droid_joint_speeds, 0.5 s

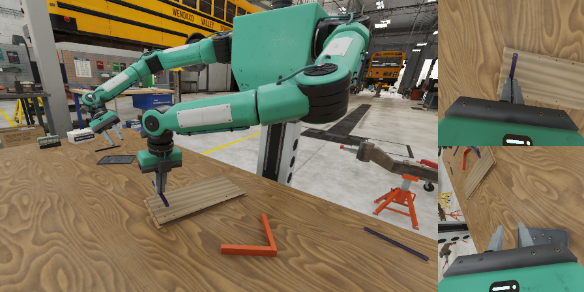R joints 67 67 -98 69 -44 73 -67, 529 -482 876, -12 67 -73, 73 -44 -52, 33. L joints 67 8 -93 73 -109 72 -38, 595 -66 839, 2 -10 -100, -96 28 -4, 3. Torso joints 731. Base. Camera 883 384 1155, -74 -59 -33, -64 77 4

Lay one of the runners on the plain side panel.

[0.15, 0.22, -0.16, 0.05, -0.62, -0.21, 0.95, 0.70, -0.04, -0.11, -0.08, -0.22, -0.02, 0.03, -0.07, 1.00, 0.000, 0.000, 0.000, 0.000]
